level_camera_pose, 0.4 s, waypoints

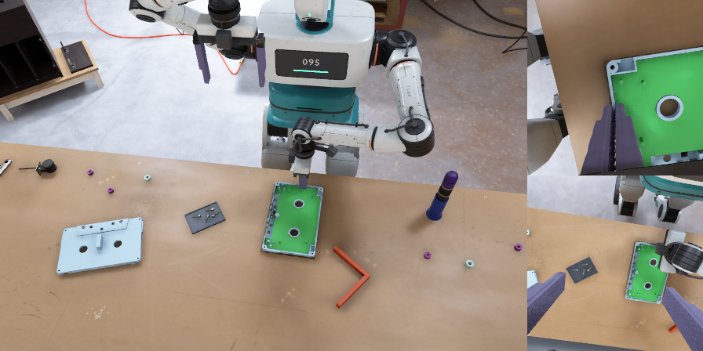R -112 724 851, 0 100 0, 99 0 -16, 128. L 66 1181 850, 0 100 0, -18 0 -98, 3. Base. Camera 1210, -4 80 60, 100 5 0
R472681463500600500599500484128 L516795463500600500482500402003 B500500500

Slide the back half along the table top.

L517795464500600500482500402000
